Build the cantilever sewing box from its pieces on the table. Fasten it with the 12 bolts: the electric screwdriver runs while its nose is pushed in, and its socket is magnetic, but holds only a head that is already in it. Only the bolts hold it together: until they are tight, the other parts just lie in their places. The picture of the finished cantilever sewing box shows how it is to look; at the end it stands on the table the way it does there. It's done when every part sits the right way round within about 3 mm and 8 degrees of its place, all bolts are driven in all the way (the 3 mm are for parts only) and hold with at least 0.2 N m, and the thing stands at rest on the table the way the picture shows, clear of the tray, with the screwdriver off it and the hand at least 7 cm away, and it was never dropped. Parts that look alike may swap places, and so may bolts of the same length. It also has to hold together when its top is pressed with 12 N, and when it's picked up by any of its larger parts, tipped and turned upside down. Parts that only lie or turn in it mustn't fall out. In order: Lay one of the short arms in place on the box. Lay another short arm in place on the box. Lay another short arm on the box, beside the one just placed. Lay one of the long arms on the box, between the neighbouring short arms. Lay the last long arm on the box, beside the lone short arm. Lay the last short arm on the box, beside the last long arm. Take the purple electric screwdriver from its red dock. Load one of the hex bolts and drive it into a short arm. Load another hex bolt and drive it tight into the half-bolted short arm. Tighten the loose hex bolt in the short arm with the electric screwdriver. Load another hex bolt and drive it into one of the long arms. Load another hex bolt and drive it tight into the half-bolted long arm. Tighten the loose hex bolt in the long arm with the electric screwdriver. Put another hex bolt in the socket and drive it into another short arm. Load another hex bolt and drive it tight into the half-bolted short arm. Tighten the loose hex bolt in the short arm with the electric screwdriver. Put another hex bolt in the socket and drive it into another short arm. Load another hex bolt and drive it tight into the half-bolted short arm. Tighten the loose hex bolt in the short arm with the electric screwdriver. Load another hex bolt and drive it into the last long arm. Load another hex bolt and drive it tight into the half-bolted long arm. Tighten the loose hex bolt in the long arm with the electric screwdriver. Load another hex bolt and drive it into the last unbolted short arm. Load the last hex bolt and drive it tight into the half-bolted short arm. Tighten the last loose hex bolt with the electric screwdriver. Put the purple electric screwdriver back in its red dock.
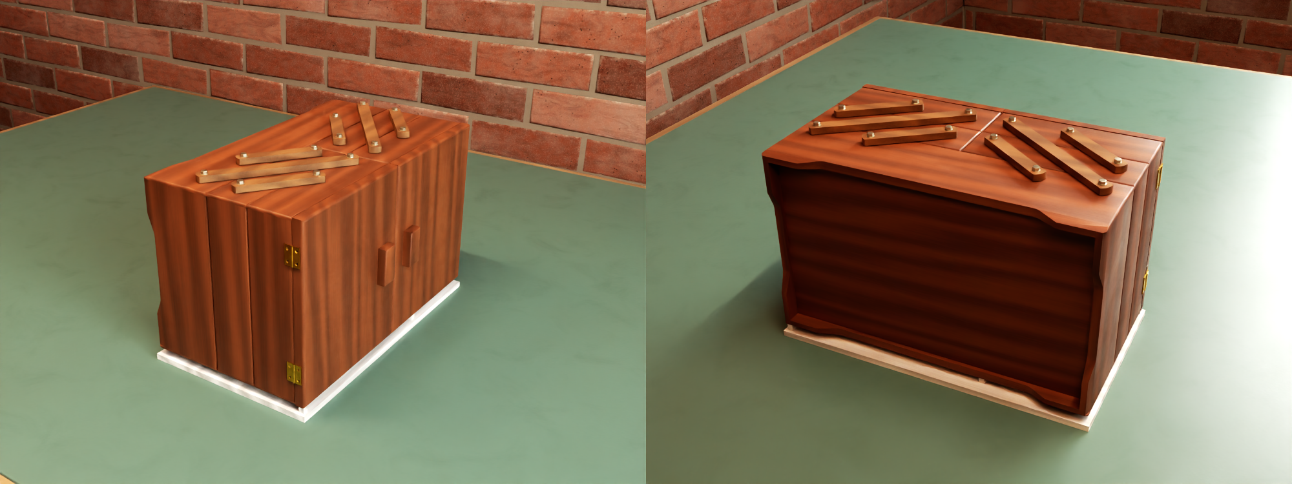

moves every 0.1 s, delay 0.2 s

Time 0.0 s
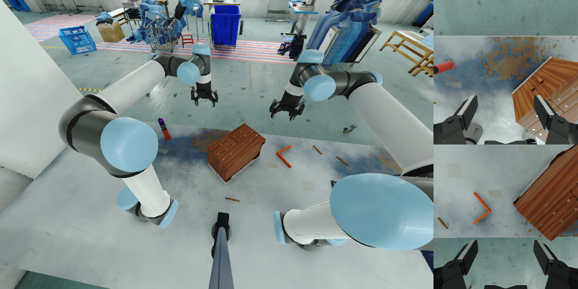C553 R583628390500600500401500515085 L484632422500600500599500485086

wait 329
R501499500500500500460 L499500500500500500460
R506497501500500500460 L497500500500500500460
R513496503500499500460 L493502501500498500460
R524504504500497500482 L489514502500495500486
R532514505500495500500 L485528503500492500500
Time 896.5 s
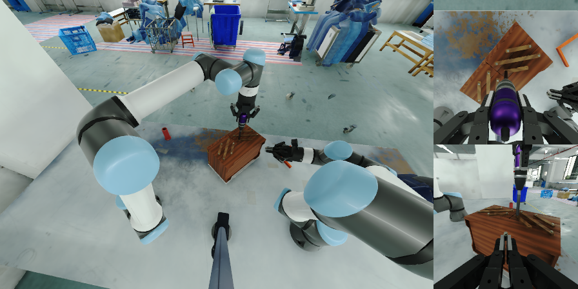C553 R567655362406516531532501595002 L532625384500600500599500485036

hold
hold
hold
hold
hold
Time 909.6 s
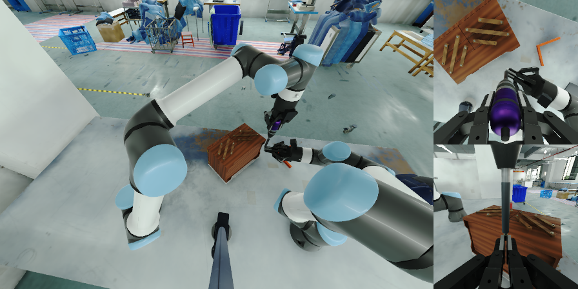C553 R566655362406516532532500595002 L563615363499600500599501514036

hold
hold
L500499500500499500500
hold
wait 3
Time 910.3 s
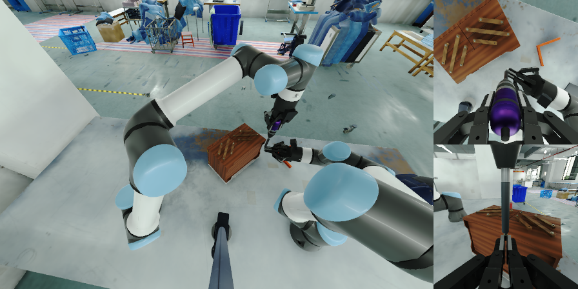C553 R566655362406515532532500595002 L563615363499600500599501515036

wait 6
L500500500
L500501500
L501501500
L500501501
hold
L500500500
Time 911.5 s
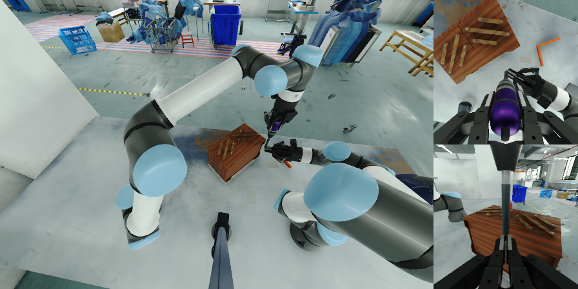C553 R566655362406515532532500595002 L564615363499600500599501515036

L501500500
L500501500
hold
hold
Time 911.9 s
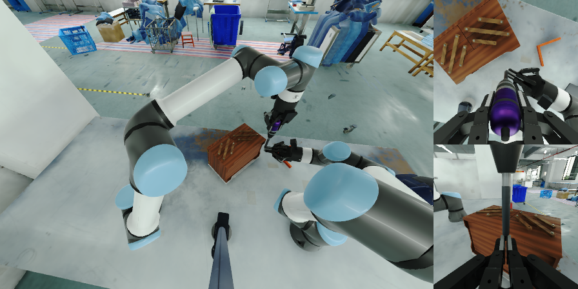C553 R566655362406516532532500595003 L564616363499600500599501515036

hold
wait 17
R500500500500500500506
hold
hold
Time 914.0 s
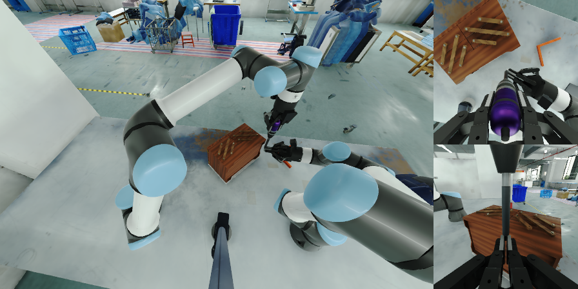C553 R566655362406516532532500595002 L564616363499600500599501515036

hold
hold
hold
hold
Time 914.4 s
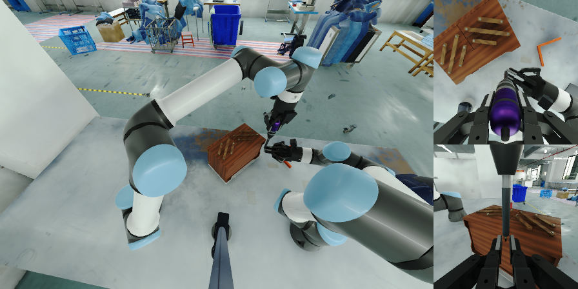C553 R566655362406516532532500595012 L564616363499600500599501515036

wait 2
R506500498 L496497502500502500500
R513499495500500500528 L491494506500504500500
R522497492 L486494515500506499500
R530495490 L483497525500509500500
R536493488 L482501531500511500500
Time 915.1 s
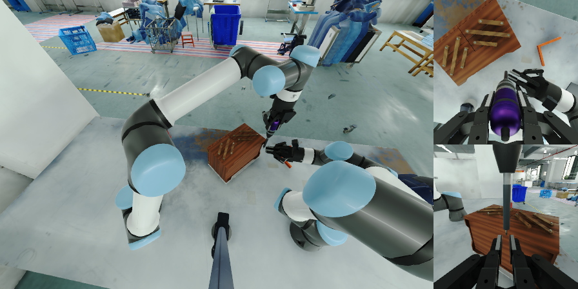C553 R568655361406516532532500595012 L562616364499600500599501513036

R537492488 L482503533500512500500
R534493489 L485502529500511500500
R532494490 L488503524500511501500
R526495492 L492504515500508501500
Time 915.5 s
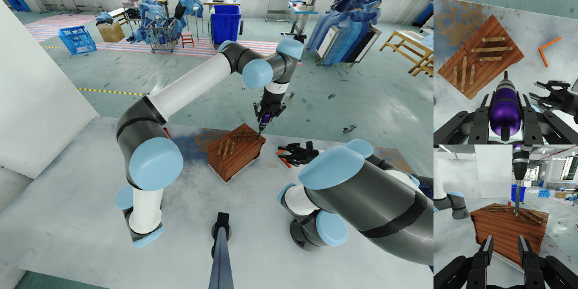C553 R583652356407516533533500594040 L554616377500600500600500496036

R521496493 L494506510
R512498496 L497504504
L499501501
hold
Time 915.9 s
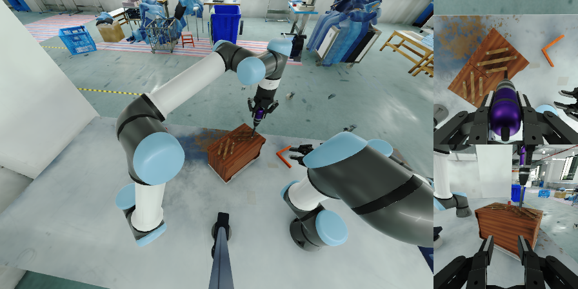C553 R595650352407516532533500594040 L550618384499600499599500485036

R500500500
hold
hold
hold
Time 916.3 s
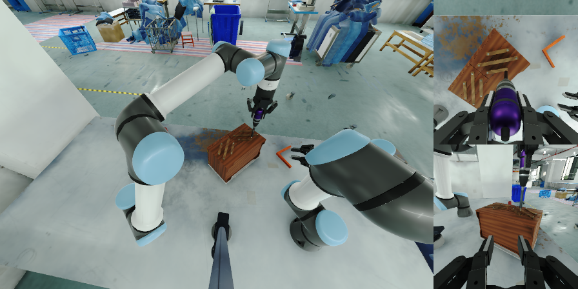C553 R596650352406516532532500595040 L550618385499600499599501485036

hold
hold
hold
hold
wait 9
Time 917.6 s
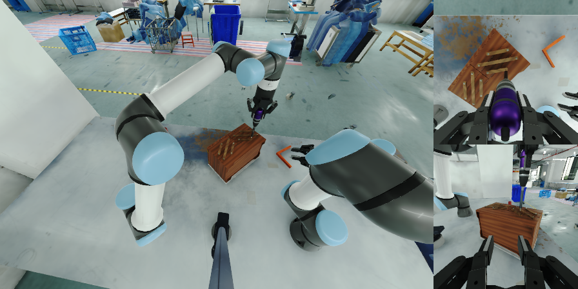C553 R596650352406516532532500595040 L550618385499600499599501485036

hold
hold
hold
hold
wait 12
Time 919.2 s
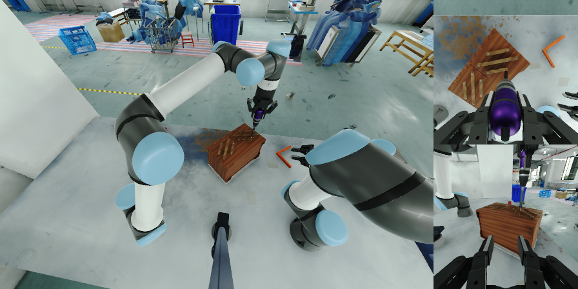C553 R596650352406516532532500595040 L550618385499600499599501485036

hold
hold
hold
hold
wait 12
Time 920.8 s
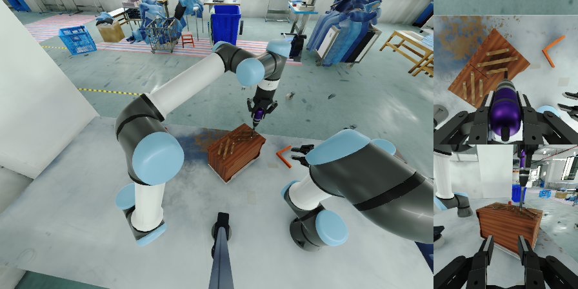C553 R596650352406516532532500595040 L550618385499600499599501485036

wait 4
L500500501
L500505501
L500508502
L500507501
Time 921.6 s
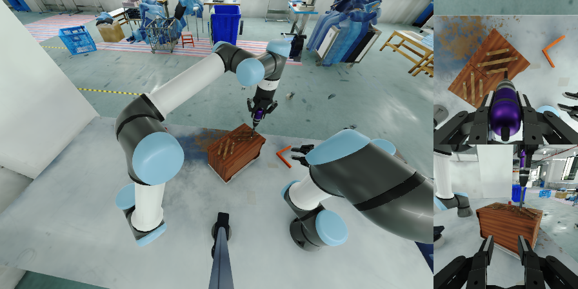C553 R596650352406516532532500595040 L550618385499600499599501485036

L499504501
hold
hold
hold
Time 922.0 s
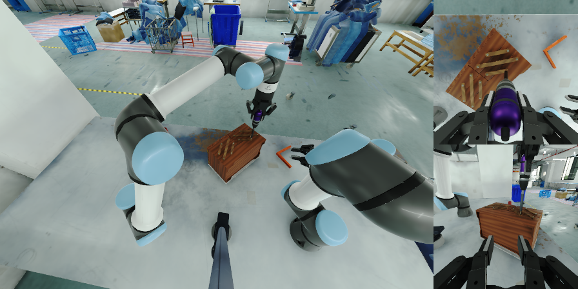C553 R596650352406516532532500595040 L550622385499600499599501485036

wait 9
L500499499
L500500499
L501501499
L500502499
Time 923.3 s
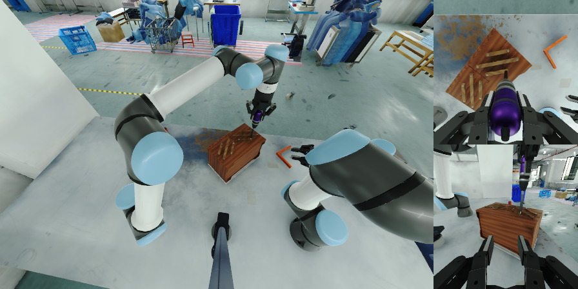C553 R596650352406516532532500595040 L550622385499600499599501485036

hold
L500501500
L500501501
hold
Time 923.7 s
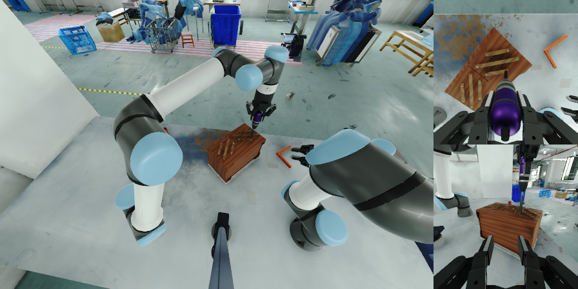C553 R596650352406516532532500595040 L550623385499600499599501485036

hold
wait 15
L500500500
L500501500
L500501500
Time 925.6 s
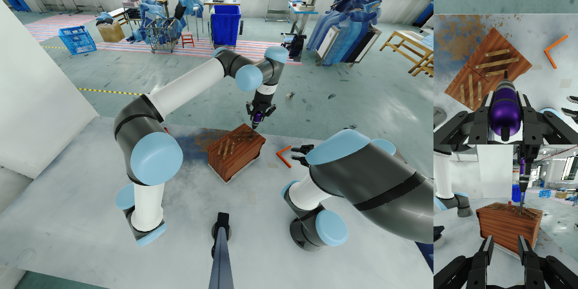C553 R596650352406516532532500595040 L550623385499600499599501485036

L500501500
hold
L500500500
hold
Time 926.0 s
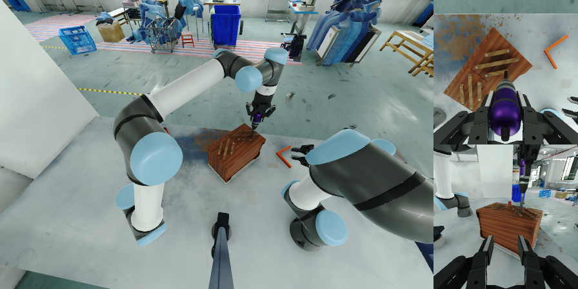C553 R596650352406516532532500595040 L550624385500600499599500485036

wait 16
L500501500
L500503500
L500505500
L500505500
L499505500
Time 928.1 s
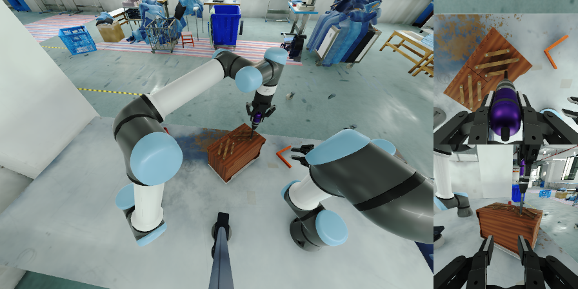C553 R596650352406516532532500595040 L550624385499600499599500485036

L499505500
L500505500
hold
hold
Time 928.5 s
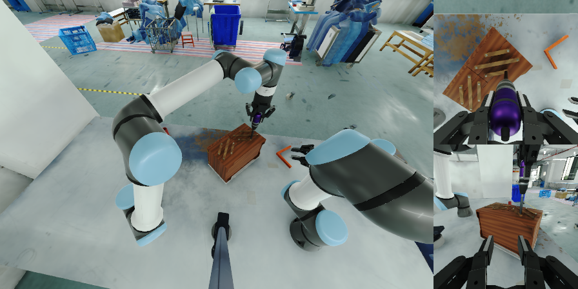C553 R596650352406516532532500595040 L550625385500600500599500485036

hold
L499505499
hold
L500505500500500500500
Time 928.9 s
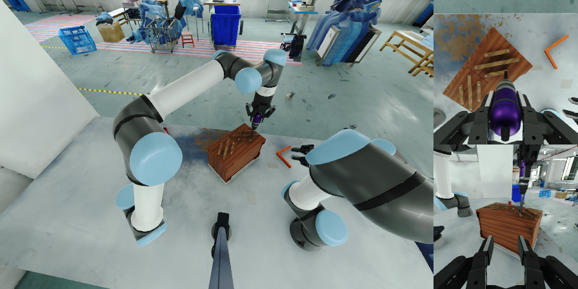C553 R596650352406516532532500595040 L550625385500600500599500485036

hold
hold
L500505500
hold
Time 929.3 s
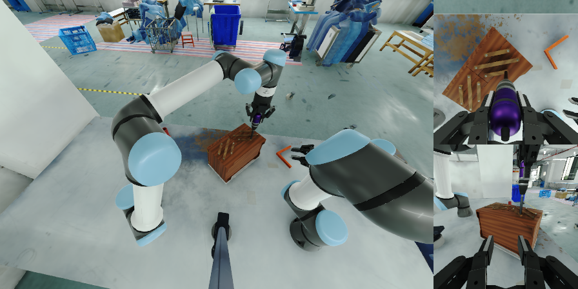C553 R596650352406516532532500595040 L550625385500600500599500485036

hold
L501505501
hold
hold
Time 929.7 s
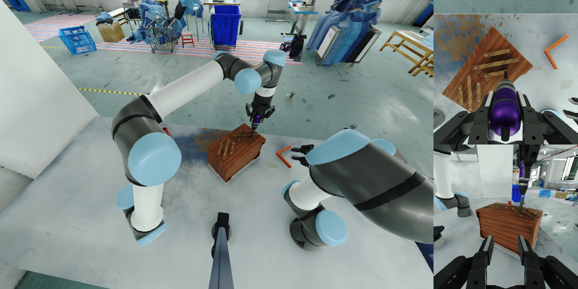C553 R596650352406516532532500595040 L550625385500600500599500485036

hold
hold
hold
hold
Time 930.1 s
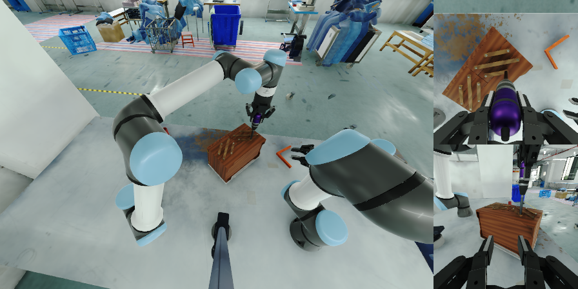C553 R596650352406516532532500595040 L550626385500600499599500485036

L500505501
hold
hold
hold
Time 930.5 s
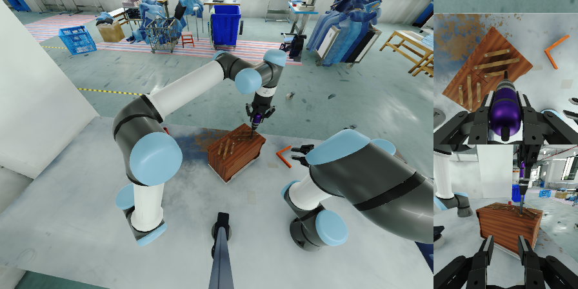C553 R596650352406516532532500595040 L550626385500600499599500485036

hold
L500505501
hold
L500505501
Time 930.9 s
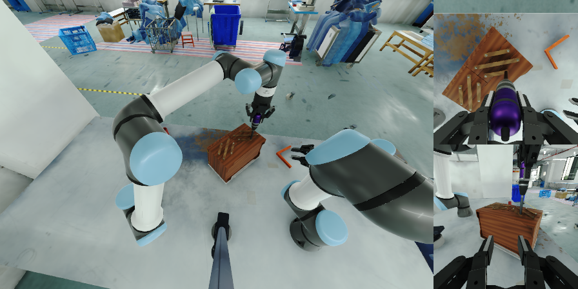C553 R596650352406516532532500595040 L550626385500600499599500485036

hold
L501505500
L500505500
hold
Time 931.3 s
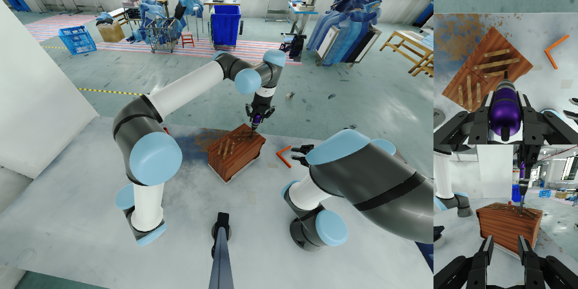C553 R596650352406516532532500595040 L550626385500600499599500485036

L500505501
hold
hold
hold
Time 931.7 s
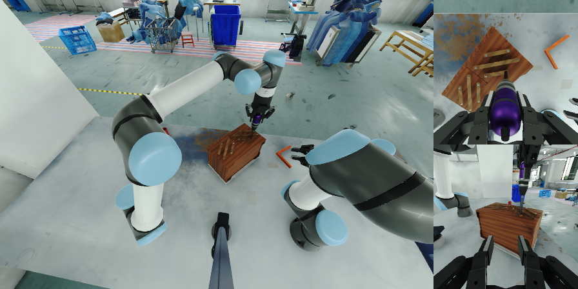C553 R596650352406516532532500595040 L550626385500600499599500485036

hold
hold
hold
hold
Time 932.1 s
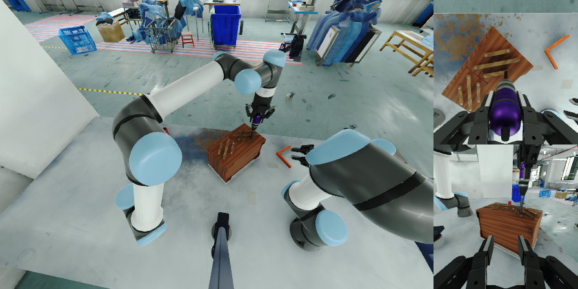C553 R596650352406516532532500595040 L550626385500600499599500485036

hold
L501503500
L500501500
L500499500
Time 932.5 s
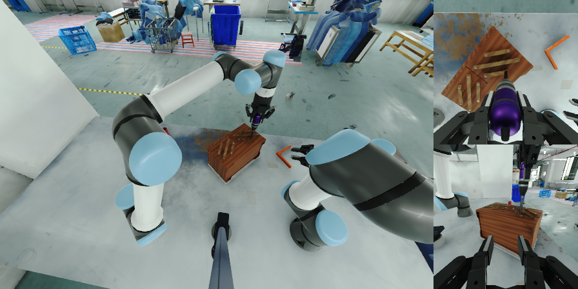C553 R596650352406516532532500595040 L550626385500600499599500486036

L500499501
L500500500
hold
L500500500
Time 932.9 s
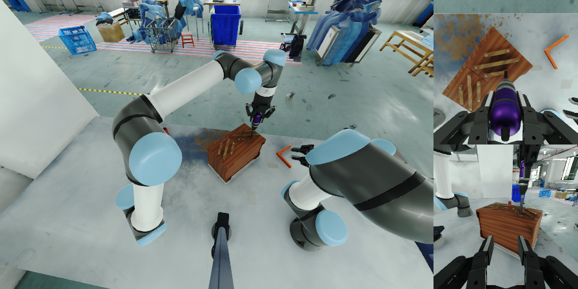C553 R596650352406516532532500595040 L550625385500600499599500485036

hold
hold
hold
hold
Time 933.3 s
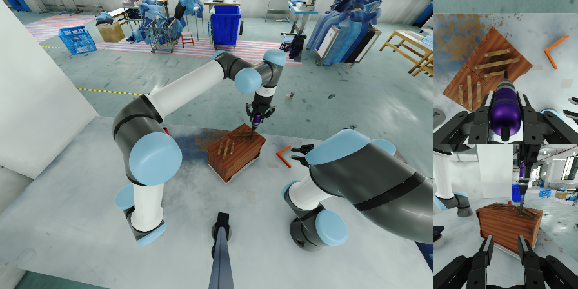C553 R596650352406516532532500595040 L550625385500600499599500485036

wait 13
L500497500
L500494501
hold
L500496500
hold
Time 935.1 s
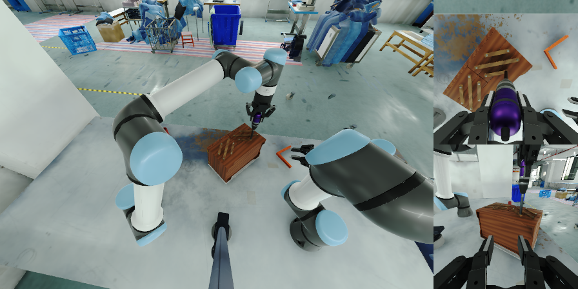C553 R596650352406516532532500595040 L550624385500600500599500485036

hold
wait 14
L497497500
L492493499
L485492498
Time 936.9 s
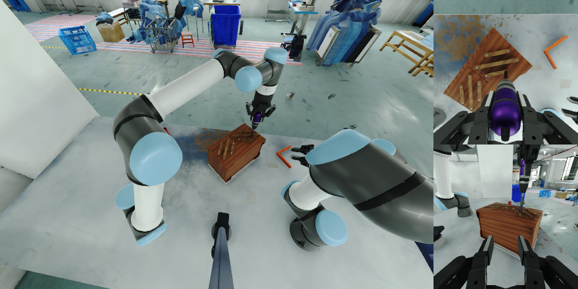C553 R596650352406516532532500595040 L550624385500600500599500485036

L479495499
L475497500
L475499499
L478500498
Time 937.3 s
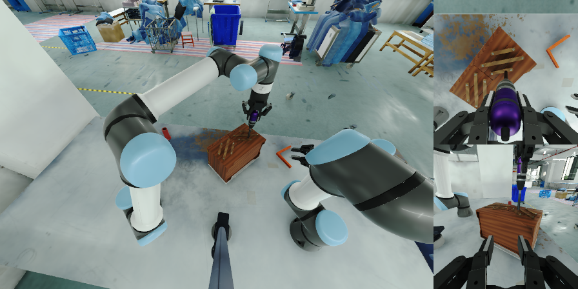C553 R596650352406516532532500595040 L544622385500600500599500485036

L482502499
L488502499
L494503500
L498502501
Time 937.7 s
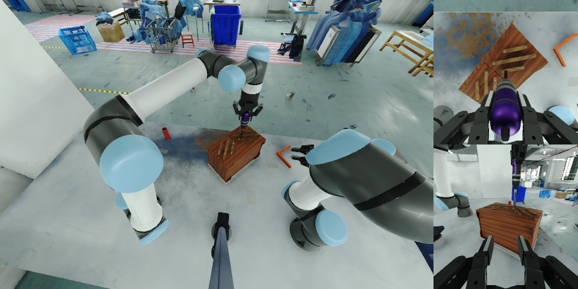C553 R596650352406516532532500595040 L534622384500600500599500485036

hold
hold
hold
hold
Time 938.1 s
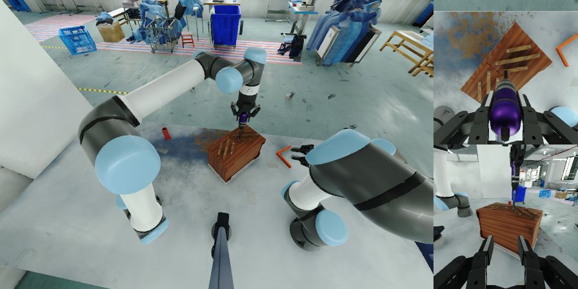C553 R596650352406516532532500595040 L533623384500600500599500485036

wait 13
L500500499
L499501499
L500501499
L500500500
L500500500
hold
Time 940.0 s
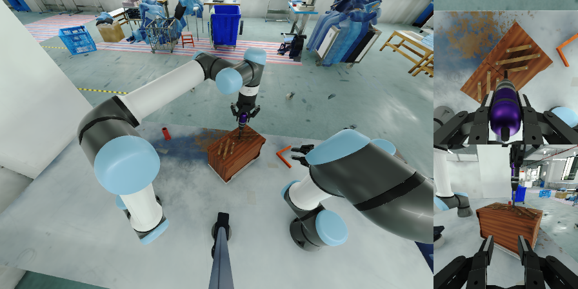C553 R596650352406516532532500595040 L532624384500600500599500485036

hold
hold
hold
hold
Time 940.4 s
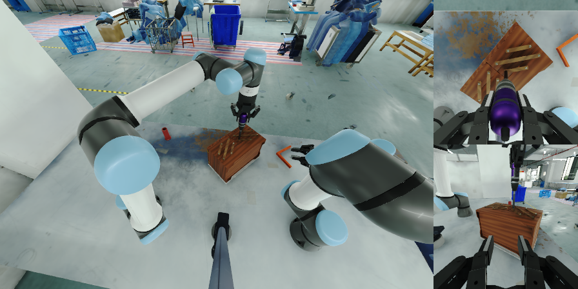C553 R596650352406516532532500595040 L532624384500600500599500485036

hold
hold
hold
hold
